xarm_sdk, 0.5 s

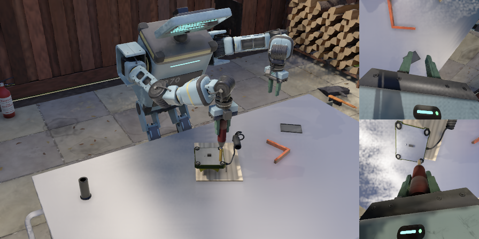R 639 -86 271, -1 1 -100, 8 100 1, 36. L 468 331 272, 0 0 -100, -99 -15 0, 34. Base. Camera 1788 -902 1170, -75 40 -52, 47 88 0
right.set_servo_cartesian([639.0, -86.4, 271.1, 179.6, -0.6, 175.3])
right.set_gripper_position(277)
left.set_servo_cartesian([467.7, 331.4, 272.0, 180.0, -0.2, -81.3])
left.set_gripper_position(262)
base.move(0.0, 0.0, 0.0)

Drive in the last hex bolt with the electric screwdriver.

right.set_servo_cartesian([600.0, -162.4, 276.4, 179.6, -0.6, 175.3])
right.set_gripper_position(7)
left.set_servo_cartesian([467.2, 331.0, 272.1, 180.0, -0.2, -81.3])
base.move(-0.1, -0.2, 0.0)
